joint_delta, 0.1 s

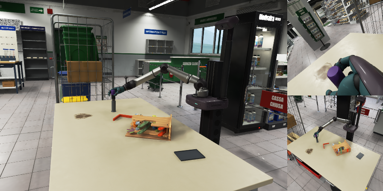R joints 43 69 6 49 84 35 -32, 762 -373 169, 67 59 -45, 64 -77 -5, 45, tips 15 17 125, 24 77 125, 6 76 125, -10 40 66, -21 39 60. Torso joints 643. Base. Camera 1202 1401 573, -38 -90 -22, -92 39 3

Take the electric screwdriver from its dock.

R500500500500500500499498t500503500i500498500m500498500r500500501l501500500
